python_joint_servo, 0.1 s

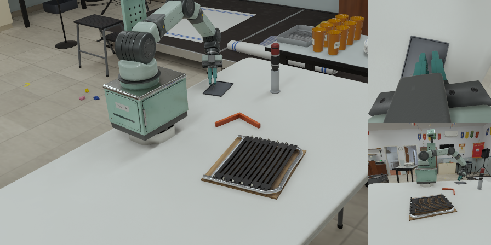R joints -105 76 -5 61 -11 80 161, -50 454 46, 39 -51 -77, -80 -60 0, 12. Camera 1361 -1194 1006, -62 63 -47, 74 67 -8
arm.servo_j([-1.840, 1.334, -0.088, 1.060, -0.184, 1.391, 2.813])
arm.gripper.move(0.012)

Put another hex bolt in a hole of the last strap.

arm.servo_j([-1.830, 1.365, -0.057, 1.019, -0.208, 1.409, 2.828])
